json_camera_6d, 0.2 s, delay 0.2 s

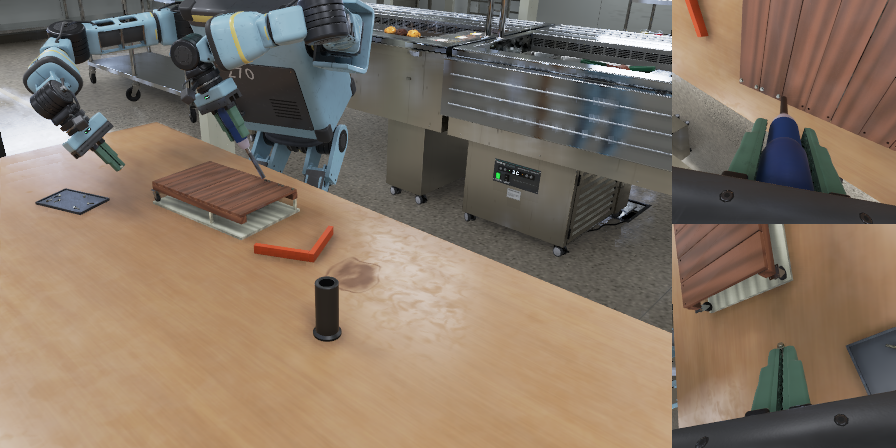R -540 -146 1517, 60 69 40, -52 72 -46, 2. L -229 -211 1434, 45 82 34, -70 9 71, 34. Base. Camera 619, 0 -90 -44
{"right": {"position": [-0.540, -0.146, 1.517], "rotation": [0.608, -0.064, -0.792, -0.522, 0.720, -0.458], "gripper": 0.002}, "left": {"position": [-0.229, -0.211, 1.434], "rotation": [-0.553, 0.559, -0.617, -0.700, 0.090, 0.709], "gripper": 0.034}, "base": [0.000, 0.000, 0.000]}

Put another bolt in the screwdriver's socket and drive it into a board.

{"right": {"position": [-0.488, -0.158, 1.509], "rotation": [0.533, -0.414, -0.738, -0.267, 0.745, -0.611], "gripper": 0.003}, "left": {"position": [-0.244, -0.258, 1.416], "rotation": [-0.571, 0.519, -0.636, -0.732, 0.028, 0.681], "gripper": 0.020}, "base": [0.000, 0.000, 0.000]}
